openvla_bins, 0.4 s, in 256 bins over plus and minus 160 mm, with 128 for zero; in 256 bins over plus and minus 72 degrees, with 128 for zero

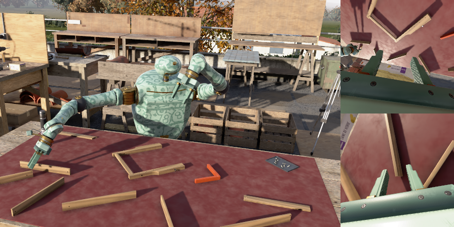R -671 250 1547, -45 87 -22, -49 -4 87, 40. L 44 -75 1635, -47 88 2, 78 42 -46, 62. Base. Camera 826, 3 -94 -33

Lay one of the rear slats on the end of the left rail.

119 144 123 128 128 128 93 128 128 128 128 128 128 144 128 128 128
